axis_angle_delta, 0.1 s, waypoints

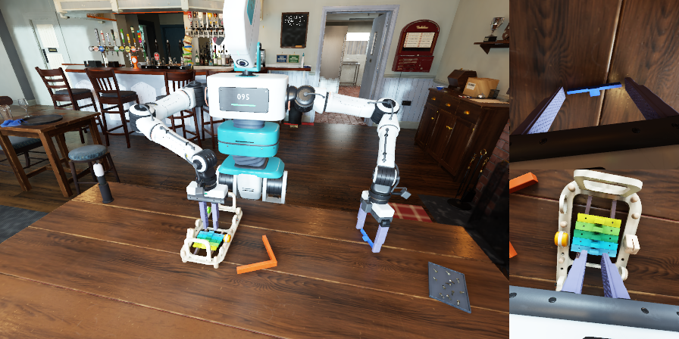R 454 -52 72, -1 0 -100, -1 -100 0, 27. L 335 518 16, 0 0 -100, 96 27 0, 114. Base. Camera 1105 233 644, -88 -17 -45, -19 98 1

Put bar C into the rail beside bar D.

right position: 0.0 0.1 0.0; rotation: -0.45 -0.10 -0.89 0.1
left position: 0.0 0.0 0.0; rotation: 0.04 0.08 -1.00 0.5; gripper: 7.4
base: 0.0 0.0 0.0
